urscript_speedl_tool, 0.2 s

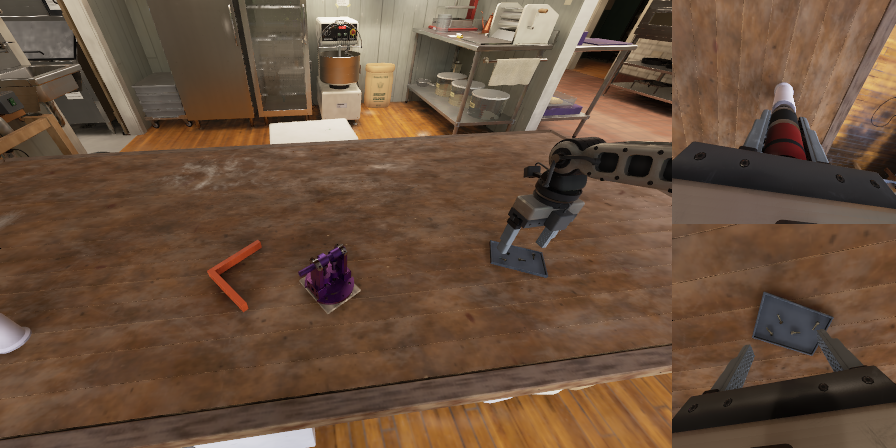R 412 421 426, 0 100 -1, 98 0 19, 88. L -580 322 237, 0 100 0, 12 0 -99, 37. Base. Camera 477, 0 65 76, 100 0 0

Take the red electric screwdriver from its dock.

speedl(in_tool([-0.004, 0.041, 0.005, 0.01, 0.04, 0.22]), a=5) # right
rq_move(50) # right
speedl(in_tool([0.000, 0.000, 0.000, 0.00, 0.00, 0.00]), a=5) # left
rq_move(255) # left
set_base([0.000, 0.000, 0.00])
